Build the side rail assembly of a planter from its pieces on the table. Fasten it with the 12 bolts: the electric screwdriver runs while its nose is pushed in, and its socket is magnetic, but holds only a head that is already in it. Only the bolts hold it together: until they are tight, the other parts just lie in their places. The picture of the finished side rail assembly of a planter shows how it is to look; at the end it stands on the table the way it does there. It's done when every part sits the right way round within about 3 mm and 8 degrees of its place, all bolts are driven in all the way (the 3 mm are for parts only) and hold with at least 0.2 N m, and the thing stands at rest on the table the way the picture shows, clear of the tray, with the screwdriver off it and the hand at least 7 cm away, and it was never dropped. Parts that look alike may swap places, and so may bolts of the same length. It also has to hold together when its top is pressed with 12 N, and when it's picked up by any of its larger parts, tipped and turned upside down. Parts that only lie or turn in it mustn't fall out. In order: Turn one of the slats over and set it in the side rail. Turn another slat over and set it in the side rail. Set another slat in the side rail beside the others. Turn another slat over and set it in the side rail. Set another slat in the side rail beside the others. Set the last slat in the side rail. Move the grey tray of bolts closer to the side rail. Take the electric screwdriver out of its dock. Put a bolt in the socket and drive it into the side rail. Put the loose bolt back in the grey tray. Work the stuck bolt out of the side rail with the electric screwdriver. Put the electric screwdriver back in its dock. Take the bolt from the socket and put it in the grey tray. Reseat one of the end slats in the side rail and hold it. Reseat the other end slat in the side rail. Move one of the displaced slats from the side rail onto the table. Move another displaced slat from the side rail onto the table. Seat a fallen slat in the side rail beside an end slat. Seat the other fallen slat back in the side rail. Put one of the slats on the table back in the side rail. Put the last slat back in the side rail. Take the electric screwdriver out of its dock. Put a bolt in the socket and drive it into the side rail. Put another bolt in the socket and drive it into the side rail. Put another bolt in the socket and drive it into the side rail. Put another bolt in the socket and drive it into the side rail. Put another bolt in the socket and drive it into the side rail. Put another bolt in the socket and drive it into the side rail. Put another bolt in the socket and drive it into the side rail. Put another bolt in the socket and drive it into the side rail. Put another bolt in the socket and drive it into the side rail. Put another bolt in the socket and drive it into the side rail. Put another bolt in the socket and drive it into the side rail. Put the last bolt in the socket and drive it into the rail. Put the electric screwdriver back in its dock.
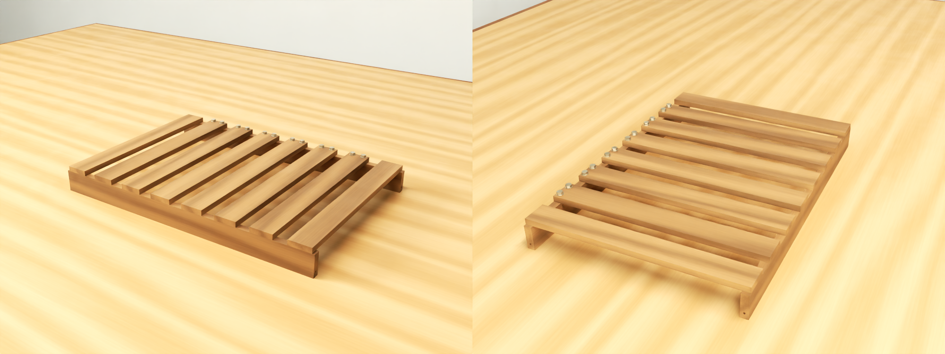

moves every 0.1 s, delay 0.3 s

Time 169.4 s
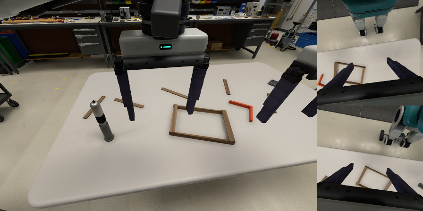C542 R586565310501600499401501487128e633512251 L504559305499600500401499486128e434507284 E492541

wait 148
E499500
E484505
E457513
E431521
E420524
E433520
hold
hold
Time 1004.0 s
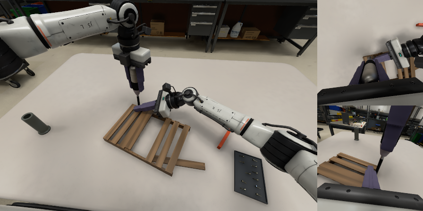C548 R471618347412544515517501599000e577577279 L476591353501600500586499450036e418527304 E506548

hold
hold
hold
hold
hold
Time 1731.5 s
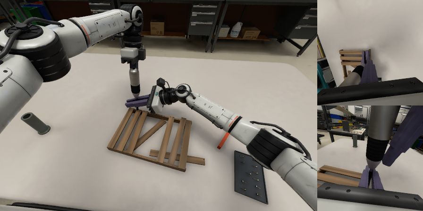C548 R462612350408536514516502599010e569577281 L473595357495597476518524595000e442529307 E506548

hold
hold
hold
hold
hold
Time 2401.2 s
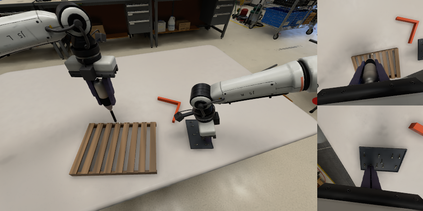C547 R557627315533594496511500599002e592525294 L453589332501600496600499497036e395526289 E501548

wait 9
L500500501
L500497501
L500496501
L501495500
L501499500
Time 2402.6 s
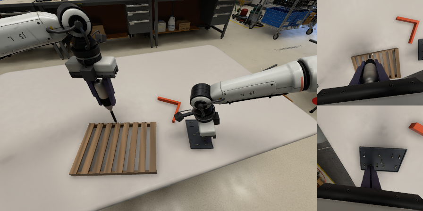C547 R557627315533594496511500599002e592525294 L453589333501600496600499497036e395526289 E501548

L501504500
L501505500
hold
hold
hold
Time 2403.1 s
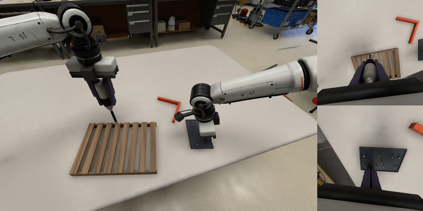C547 R557627315533594496511500599002e592525294 L454589333501600496600499497036e395526289 E501548

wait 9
L500499500
L500497500
L499497500
hold
L500501499
L500503499
L500503500
hold
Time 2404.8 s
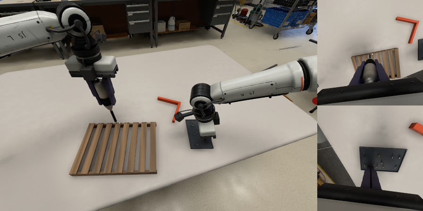C547 R557627315533594496511500599002e592525294 L453589332501600496600499497036e395526289 E501548

hold
hold
hold
hold
hold
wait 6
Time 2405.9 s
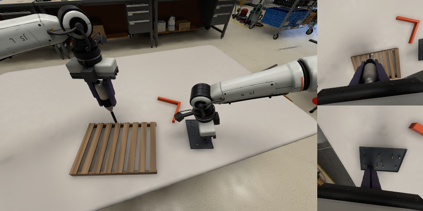C547 R557627315533594496511500599002e592525294 L454590332501600496600499497036e395526289 E501548

hold
R500497500 L500500500
R499492499 L500502500
R491487498500500504500 L500503500
R481485496500499509500 L500503499
R468486493500498515500 L500502499
R456489490500498520500e514498492 L500504500
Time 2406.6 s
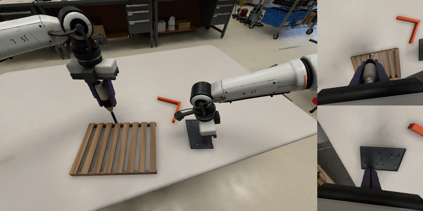C547 R556625315532595496511500599002e592524294 L454591332501600496600499497036e395526289 E501548

R449491487500498524500 L500505500
R447492486500498526500 L500505500
R446492485500498527500
R445491485500497527500e515515493 L500505500
R445491485500497527500
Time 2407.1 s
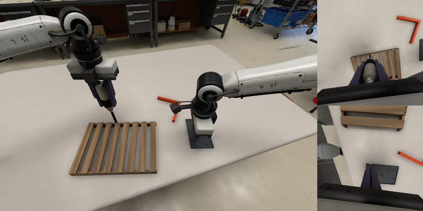C547 R535618310498600498506502600002e599521290 L454591332501600496600499497036e395527289 E501548

R446491485501498527500
R452495486501498524500
R461500489501499519500e502521499
R475507494501499513500
R487512497501500507500
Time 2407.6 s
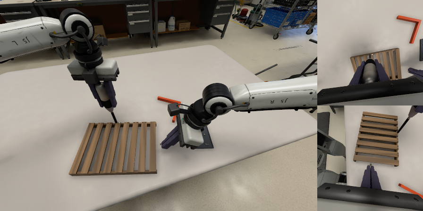C547 R505614302452587498500503600002e606531287 L454591332501600496600499497036e395527289 E501548

R495513499500500503500
R498513500
R499511501
R500509500
R502508500 L500504500
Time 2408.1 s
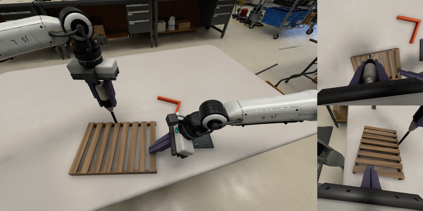C547 R495618299438578498499501600002e606539287 L454591332501600496600499497036e395527289 E501548

R502509500 L500504500500500500500
hold
hold
hold
hold
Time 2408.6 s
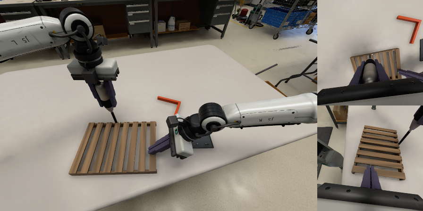C547 R495620300437577498499501600002e605541287 L454591332501600497600499497036e395527289 E501548

L500504500
hold
hold
hold
L499505500
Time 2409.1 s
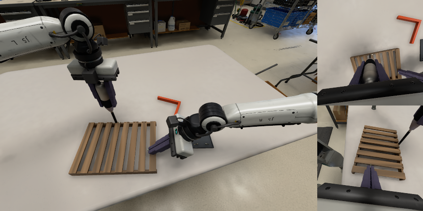C547 R495620300437577498499501600002e606541287 L454591332501600497600499497036e395527289 E501548

hold
hold
L500504501
hold
hold
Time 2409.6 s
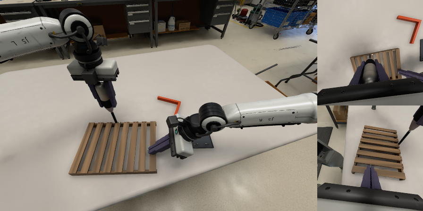C547 R495620300436577498499501600002e606541287 L454591332501600497600499497036e394527289 E501548

hold
hold
hold
hold
hold
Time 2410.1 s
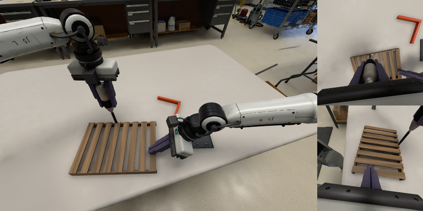C547 R495620300437577498499501600002e606541287 L454591333501600497600499497036e395527289 E501548

hold
hold
L499505500
hold
hold
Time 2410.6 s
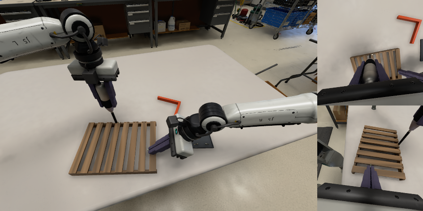C547 R495620300437577498499501600002e606541287 L454591333501600497600499497036e395527289 E501548

hold
hold
hold
L500504501
hold
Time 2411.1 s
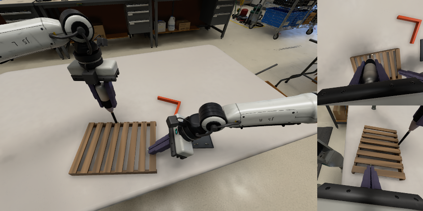C547 R495620300436577498499501600002e605541287 L454592332501600497600499497036e394527289 E501548

hold
hold
L500505500
hold
L500505501
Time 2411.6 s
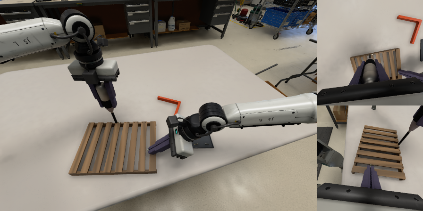C547 R495620300437577498499501600002e605541287 L454592333501600497600499497036e395527289 E501548

hold
hold
L500505500
hold
L500505501
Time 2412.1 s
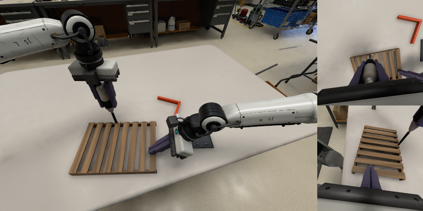C547 R495620300437577498499501600002e605541287 L454592333501600497600499497036e395527289 E501548

hold
hold
hold
hold
hold
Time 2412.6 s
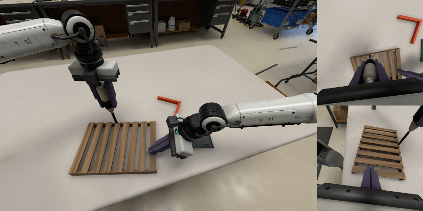C547 R495620300437577498499501600002e605541287 L454592333501600497600499497036e395527289 E501548

hold
hold
hold
hold
hold
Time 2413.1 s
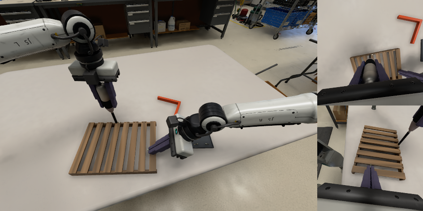C547 R495620300437577498499501600002e605541287 L454592333500600497600499497036e395527289 E501548

hold
hold
L499501501
L499499501
L497498501500500498500
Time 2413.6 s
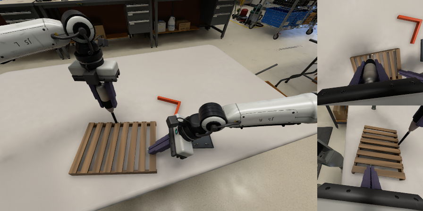C547 R495620300437577498499501600002e605541287 L454592333500600497600499497036e395527289 E501548

L495499501500500495500
L492500501500500493500
L492500501500500493500
L495500501500500496500
hold
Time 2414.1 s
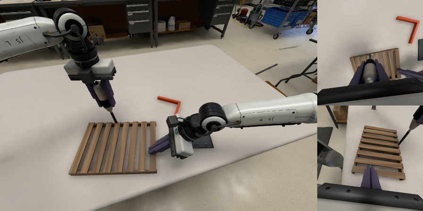C547 R495620300437577498498501600002e606541287 L452591332506600496600494497036e393527287 E501548

hold
hold
hold
hold
hold
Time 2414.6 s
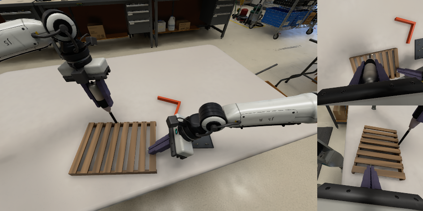C547 R495620300437577498498501600002e606541287 L450591333511599496599489497036e389529284 E501548

hold
hold
hold
hold
hold
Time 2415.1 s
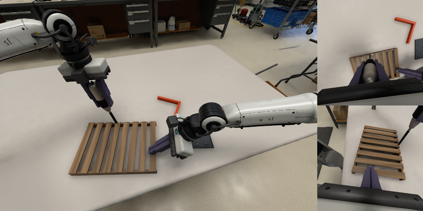C547 R495620300437577498498501600002e606541287 L451591333511599496599488497036e389529284 E501548

hold
hold
hold
hold
hold
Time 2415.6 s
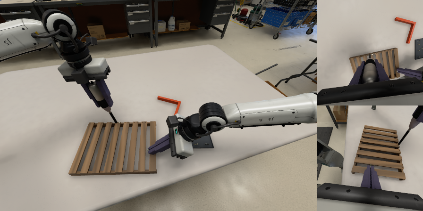C547 R495620300437577498498501600002e606541287 L451591333511599496599488497036e389529284 E501548

hold
hold
hold
hold
hold
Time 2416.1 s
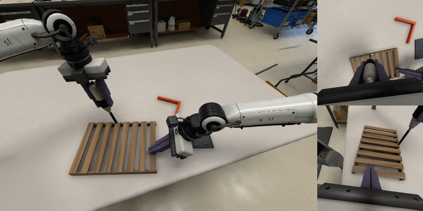C547 R495620300437577498498501600002e606541287 L451591333511599496599488497036e389529284 E501548

hold
hold
hold
hold
hold
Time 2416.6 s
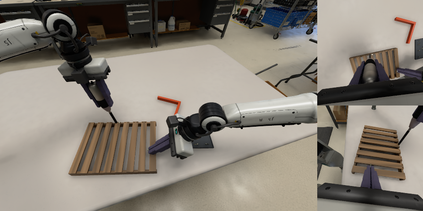C547 R495620300437577498498501600002e606541287 L451591333511599496599488497036e389529284 E501548

hold
hold
hold
hold
hold
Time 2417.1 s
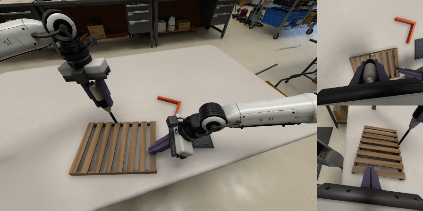C547 R495620300437577498498501600002e606541287 L451591333511599496599488497036e389529284 E501548

hold
hold
hold
hold
hold
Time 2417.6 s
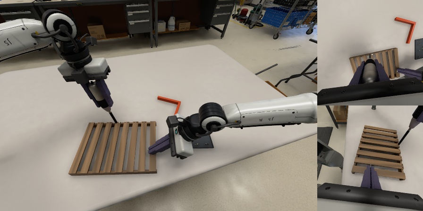C547 R495620300437577498498501600002e606541287 L451591333511599496599488497036e389529284 E501548

hold
hold
hold
hold
hold
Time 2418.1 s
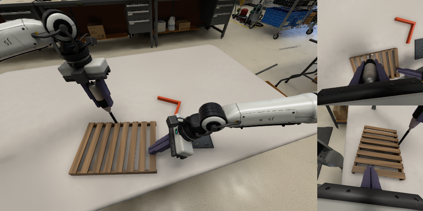C547 R495620300437577498498501600002e606541287 L451591333511599496599488497036e389529284 E501548

hold
hold
hold
hold
hold
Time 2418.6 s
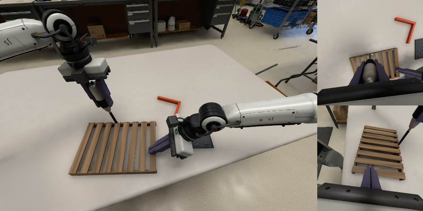C547 R495620300437577498498501600002e606541287 L451591333511599496599488497036e389529284 E501548

hold
hold
hold
hold
hold
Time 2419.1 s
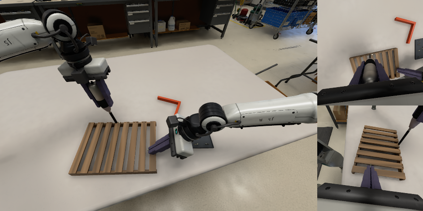C547 R495620300437577498498501600002e606541287 L450591333511599496599489497036e389529284 E501548

hold
hold
hold
hold
hold
